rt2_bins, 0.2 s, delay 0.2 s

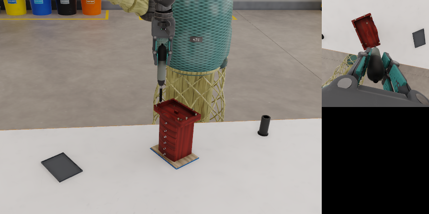R 625 -144 393, 1 0 -100, 10 -100 0, 30. Base. Camera 1823 -93 854, -87 -4 -49, -6 100 3

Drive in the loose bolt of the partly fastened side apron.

0 128 128 133 128 128 128 255 128 128 128
